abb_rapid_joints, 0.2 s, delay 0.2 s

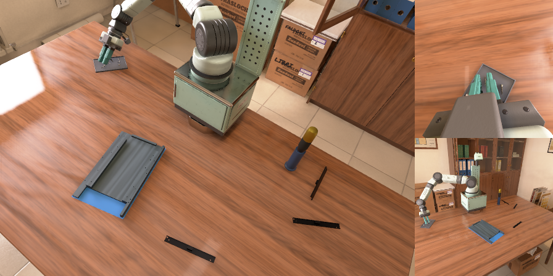R joints 123 80 40 79 1 44 -112, 68 -564 797, 69 5 -72, 7 -100 0, 14. Camera 781 397 1703, -56 -28 -78, -57 81 12
MoveAbsJ [123.0,80.1,40.2,78.8,1.0,43.5,-112.5], vmax, fine, tool0;
g_MoveTo 14.2;

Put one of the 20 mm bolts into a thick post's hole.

MoveAbsJ [122.7,81.8,39.9,77.6,0.7,43.3,-113.1], vmax, fine, tool0;
